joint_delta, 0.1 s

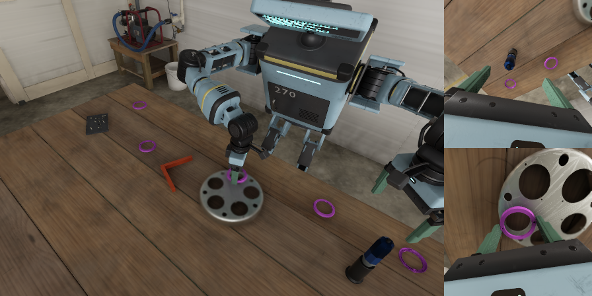R joints 124 17 -105 93 -87 76 -32, 500 -39 66, 0 0 -100, 96 29 0, 74. L joints 137 50 -90 75 -83 106 -23, 576 381 281, 0 0 -100, -76 -64 0, 110. Torso joints 362. Base. Camera 1039 225 713, -63 -39 -67, -56 83 4

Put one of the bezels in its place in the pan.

R495500497500494495501491 B500500500
